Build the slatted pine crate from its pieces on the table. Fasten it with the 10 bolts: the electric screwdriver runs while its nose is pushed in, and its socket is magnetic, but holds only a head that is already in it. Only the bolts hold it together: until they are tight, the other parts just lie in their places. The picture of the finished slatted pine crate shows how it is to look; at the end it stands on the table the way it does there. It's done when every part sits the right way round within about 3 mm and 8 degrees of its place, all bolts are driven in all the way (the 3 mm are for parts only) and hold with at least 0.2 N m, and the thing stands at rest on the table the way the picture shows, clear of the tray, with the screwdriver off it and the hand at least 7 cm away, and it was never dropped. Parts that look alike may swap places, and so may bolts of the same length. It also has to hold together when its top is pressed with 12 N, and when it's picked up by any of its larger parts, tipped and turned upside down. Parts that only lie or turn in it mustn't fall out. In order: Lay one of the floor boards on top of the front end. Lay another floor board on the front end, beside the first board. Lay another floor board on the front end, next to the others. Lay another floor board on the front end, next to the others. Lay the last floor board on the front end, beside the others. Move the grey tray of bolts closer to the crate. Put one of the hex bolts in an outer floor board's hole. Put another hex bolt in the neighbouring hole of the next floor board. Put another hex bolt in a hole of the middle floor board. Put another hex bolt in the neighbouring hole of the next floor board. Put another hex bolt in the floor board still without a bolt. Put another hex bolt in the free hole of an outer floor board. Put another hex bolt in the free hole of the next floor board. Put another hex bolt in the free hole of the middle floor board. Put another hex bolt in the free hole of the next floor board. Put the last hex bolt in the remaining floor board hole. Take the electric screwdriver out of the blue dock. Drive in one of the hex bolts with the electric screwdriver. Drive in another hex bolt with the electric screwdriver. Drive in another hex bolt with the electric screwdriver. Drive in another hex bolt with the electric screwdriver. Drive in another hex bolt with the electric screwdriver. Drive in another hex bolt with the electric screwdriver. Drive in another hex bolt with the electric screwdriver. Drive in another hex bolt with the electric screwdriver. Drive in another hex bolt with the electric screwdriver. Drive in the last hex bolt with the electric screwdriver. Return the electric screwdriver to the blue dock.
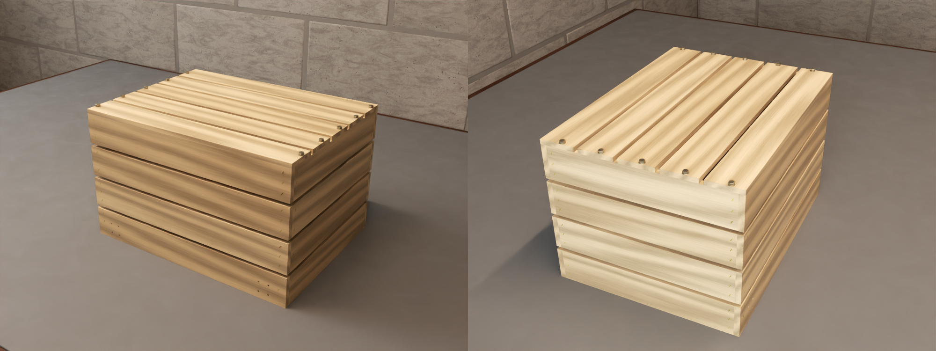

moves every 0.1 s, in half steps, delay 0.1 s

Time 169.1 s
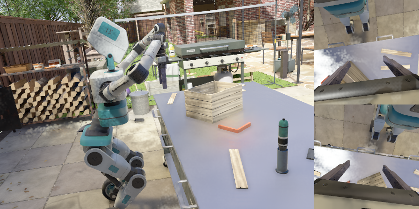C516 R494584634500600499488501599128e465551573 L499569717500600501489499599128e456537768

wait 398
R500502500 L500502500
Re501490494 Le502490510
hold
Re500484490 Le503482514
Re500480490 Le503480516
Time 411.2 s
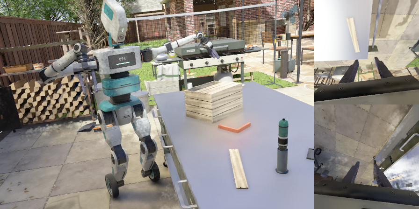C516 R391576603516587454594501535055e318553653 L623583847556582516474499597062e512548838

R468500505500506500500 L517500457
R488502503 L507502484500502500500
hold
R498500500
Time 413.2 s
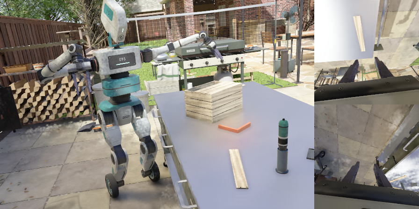C516 R385576604515587453595501531055e312553658 L627583838556582514478499597062e517547835

L507556492
L510578490500502500500
L510590490e502524500
Re500500500 L512594489
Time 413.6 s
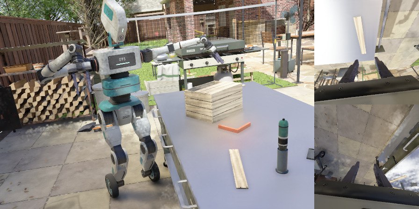C516 R385576604515587453595501531055e312553658 L628594836556582514478498598062e516549835

L511596487500502500500
L511596487
L510594490498502500500e513522487
Re500500500 L510590488
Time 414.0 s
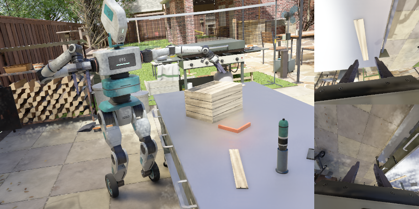C516 R385576604515587453595501531055e312554658 L631618833556582513479498598062e520555832

L507582492500502500500
L503570495
L500554500
L502538498e508514490
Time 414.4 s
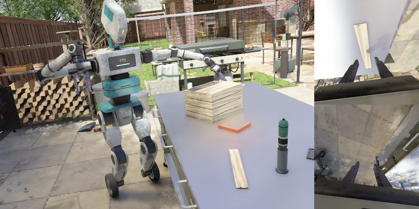C516 R385576604515587453595501531055e312553658 L633636832556582512480499598062e523558828

L500522500
hold
hold
hold
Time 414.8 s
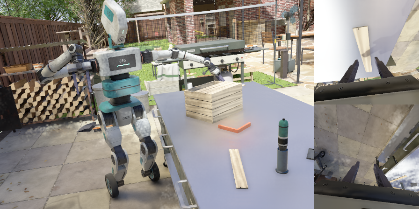C516 R385576604515587453595501531055e312554658 L633640832556582512480499598062e524559828

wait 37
L500504500
L504516499
L505528497
L506528499
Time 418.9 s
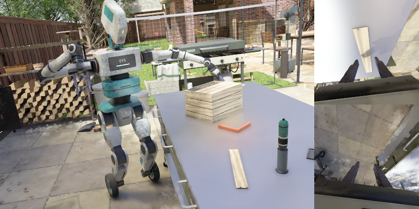C516 R385576604515587453595501531055e312554658 L633641832556582512480499598062e525560827

L504522499
L502520500
L500516500
L500508500
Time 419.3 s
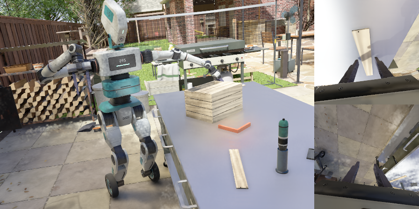C516 R385576604515587453595501531055e312554658 L634647831556582512480499598062e527561824

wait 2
L500500500500500500460
L500500500500500500460
L500500500500500500460
hold
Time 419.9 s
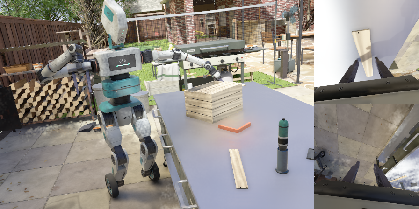C516 R385576604515587453595501531055e312554658 L634648831556582512480499598056e528561824

L500500500500500500460
L500500500500500500490
L500500500500500500490
L500500500500500500490
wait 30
R507502505503498495500 L500492500
R521504514511496487500 L500474500
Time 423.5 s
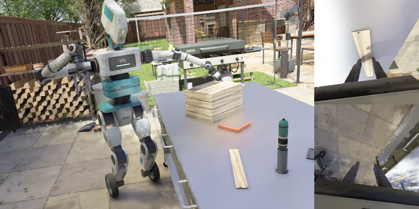C516 R385576604515587453595501531055e312554658 L634648831556582512480499598041e528561824

R536508525520494479500 L497458497500502500500
R553512537530490469500 L492448492
R566514547536488461540 L481444480498506502500e469488534
R571512550540486458540e497514503 L465442461497512505500
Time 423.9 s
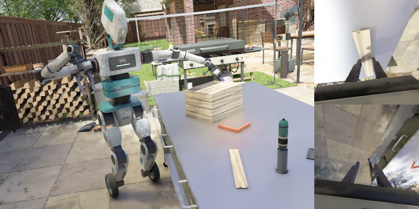C516 R393578609531589467592481534055e312555658 L633640831556582512481499598041e525558827

R571508552542486460540 L451442447495516505500e454486541
R569506550543486462540 L443444437493518506500
R564508547542486466534 L440448433493520508500
R556506539536488469500 L440448432494522510500
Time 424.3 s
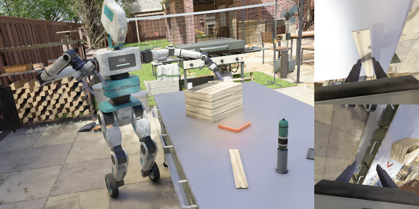C516 R408580620558581499577445531087e312558658 L623627820554584503492501600041e515555836

R544504531529490475500 L437446430493522508500e468494522
R530502524521492483500 L435448430492520508500
R518500515512496491500 L437448430492520508500
R508500507 L437450428492522510500e482496510
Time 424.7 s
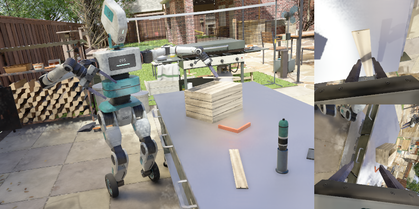C516 R418581628572566523562425521100e315563656 L608613803548587490509506599041e506551842

L436450426492522508500
R500500500500500500500 L436452424490522508500
L434456423490522508500e495502503
Re500502500 L434456425490522508500
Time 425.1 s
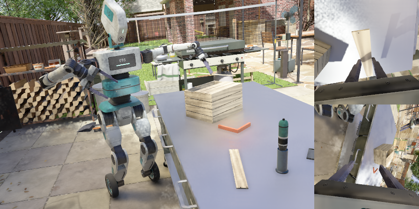C516 R419581628572565524562424520100e315562657 L594601787541588478524513596041e503551843

L432454425490522508500
L431456421490522508500
L433456419487522507500
L433458421487522507500
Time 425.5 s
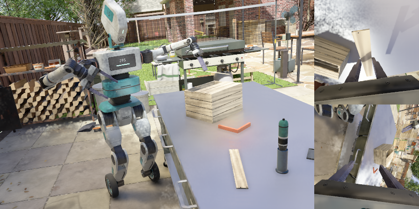C516 R419581628572565524562424520100e315563656 L579591771532588466539521590041e504552843

L433460421487522507500
L433462419487522507500
L433464419487522507500
L430464417487524507500e531510481
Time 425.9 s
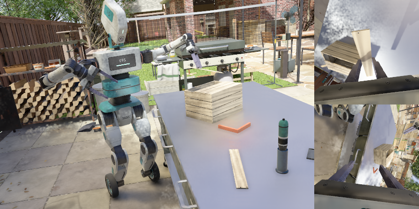C516 R419581628572565524562424520100e315563656 L566583756523586455550529582041e507552841

Re498500500 L430466417485522507500
L432468417485522505500e536508476
L433468419485522505500
L433472421485522505500
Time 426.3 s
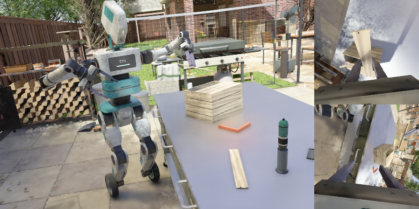C516 R419580628572565523562424520100e315563656 L549575735509581443563540567041e516553835

L433472419485522505500
L432474417482520504500
L434476414482520504500
L434478414482520504500
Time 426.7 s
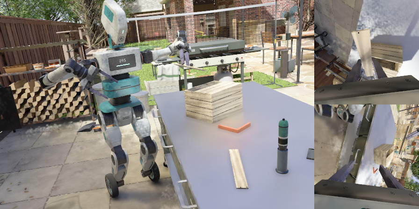C516 R419581628572565524562424520100e315563656 L536570719498575434570548553041e522553830

L434482414482520504500
L432484417482520504500
L436486424484518503500
L446486434486516503500
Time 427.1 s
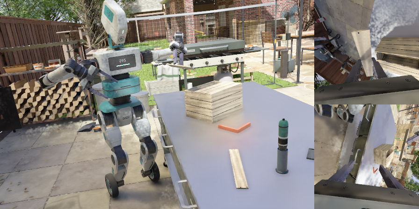C516 R419581628572565523562424520100e315563656 L519565698484566426575556534041e534552815

L458488448488512503500
L471492463490508502500
L481496478494506501500
L492498490
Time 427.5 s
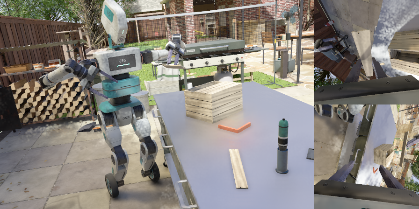C516 R419581628572565523562424520100e315563656 L511563688476559423577560523041e538553808

hold
hold
hold
hold
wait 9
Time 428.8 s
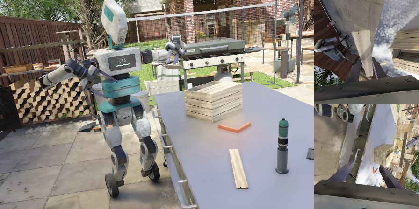C516 R419581628572565524562424520100e315563656 L510563687476559423577560522041e538553808

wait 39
R498500498498500500500
R485502489491502506500 L502494502502494508500
R470504478481506515500 L506488501505488515500
R454506467470510523500 L509480502511484522500
R441506458462514531500 L511476502515480529500
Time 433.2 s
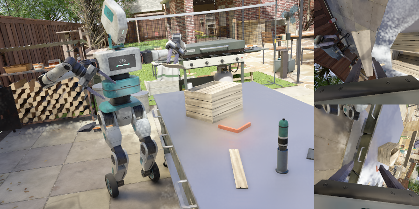C516 R415581625568572514568431526100e313561657 L511561687476560423570565528041e538552807

R434504451457516536500 L512476499516476533500
R431502448457514538500 L512474499516474533500
R429502448458514540500 L513474501516474533500
R429502450460514540500 L513476501516474533500
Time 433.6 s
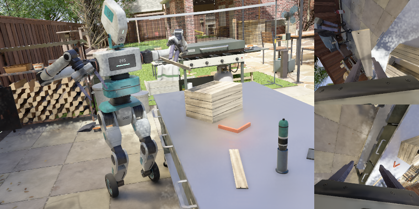C516 R398582613541588477588468535100e310556660 L515555688474563427541576551041e541552801

R437498457467512534500 L513478501516476533500
R447496465472510531500 L513480501516474533500
R460498476479506523500 L513482501516474533500
R474500485485504516500 L513484501516474533500e503490487
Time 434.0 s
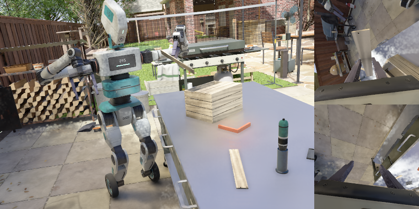C516 R386582605519588455595496532100e310555660 L517551688472565430510575565041e542551797

R486500491 L512484499517474531500
R495500497498502502500 L513486501517472531500
L513488501517472531500
L513488501517472531500
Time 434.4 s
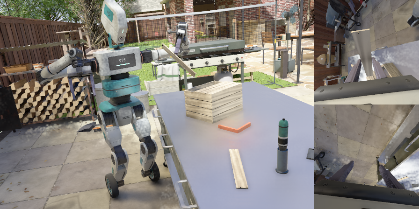C516 R384582604515587452595501530100e310555660 L520548688470567432478564574041e543550794

L513488501517472531500
L510490500517472531500
L513492501519472531500
L513494501519472531500
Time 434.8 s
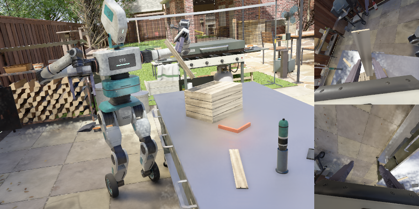C516 R384582604515587452595500530100e310555660 L523546689468569435451547574041e544549791

L513494501519472529500e500490492
L513496501519472529500
L513496501519470529500
L512498499519470529500
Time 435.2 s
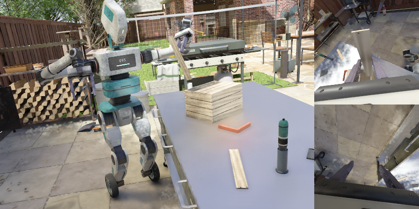C516 R384582604515587452595500530100e310555660 L526545689466571438428522565041e544547788

L513498501519470529500
L513500501519470529500
L513502501520470526500
L513502501520470526500
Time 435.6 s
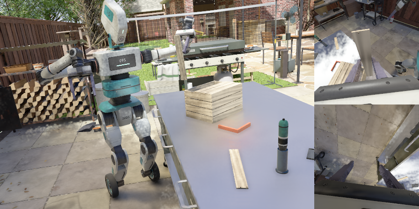C516 R384582604515587452595500530100e310555660 L529545690464572441411493545041e545546786

L513502501520470526500
L511504502520470526500
L511506502520470526500
L513508501520470526500
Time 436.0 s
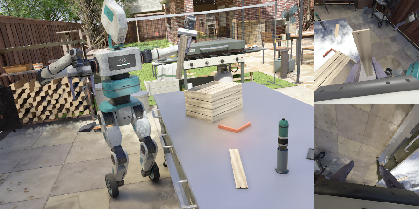C516 R384582604515587452595500530100e310555660 L531546690462574444407468521041e545545784

L513508501520468526500
L513508501520468526500
L513510501520468524500
L515512501522468524500
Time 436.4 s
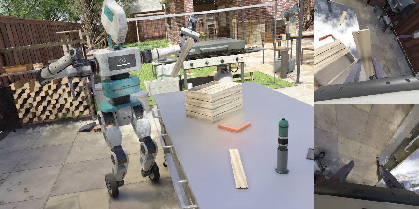C516 R384582604515587452595500530100e310555660 L533547690461574446413451496041e545545783

L513514501522468524500
L513514501522468524500e500494498
L513516501522468524500
L513516501522468524500
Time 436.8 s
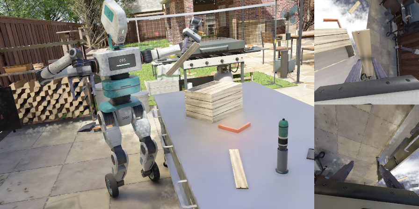C516 R384582604515587452595500530100e310555660 L536550691460576449428439466041e545544782

L513518501522468524500
L513518501521468522500
L513520501523468521500
L511520502523468521500
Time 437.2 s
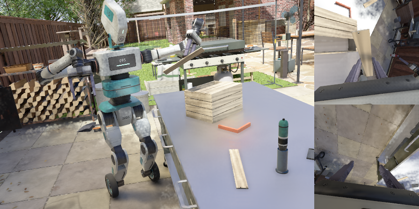C516 R384582604515587452595500530100e310555660 L539554691459577451452436440041e545544781

L513522501523468521500
L515522503523468521500
L513524501523466520500
L513524501523466520500
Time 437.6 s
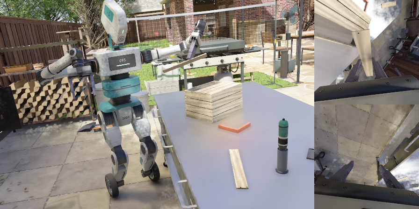C516 R384582604515587452595500530100e310555660 L542560691457579455484445418041e545545780

L513526501523466520500
L513528501523466520500
L513530501523466520500
L511532504523468520500
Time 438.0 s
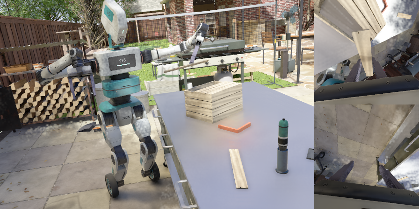C516 R384582604515587452595500530100e310555660 L544565691457580457510458410041e545546780

L511532502524468517500
L513534501524466517500
L513536501524466517500e500498500
L513534503522466518500
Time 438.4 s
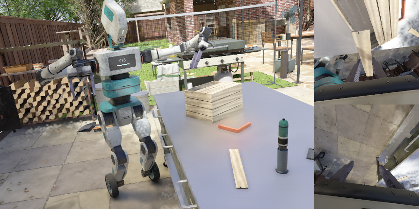C516 R384582604515587452595500530100e310555660 L547574692456581462542481411041e545546779

L511530502520470514500
L509528502517476513500
L506520501512482510500
L504514501508488507500
